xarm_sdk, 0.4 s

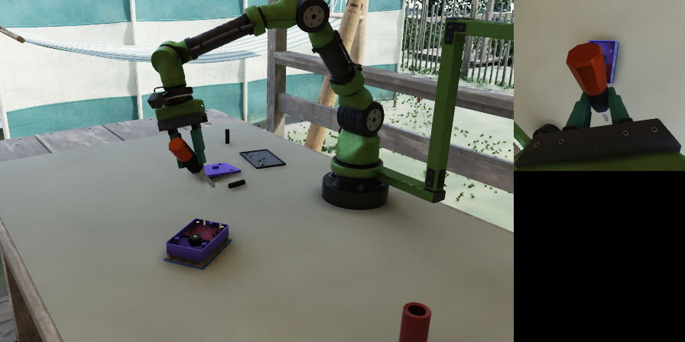R 445 -45 173, -3 34 -94, 73 -63 -25, 33. Camera 923 905 548, -53 -77 -35, -83 56 1
arm.set_servo_cartesian([444.6, -45.2, 172.8, -164.9, -13.6, 45.8])
arm.set_gripper_position(296)

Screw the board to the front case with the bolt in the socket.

arm.set_servo_cartesian([424.3, 26.6, 221.9, -165.7, -43.3, 51.5])
arm.set_gripper_position(0)
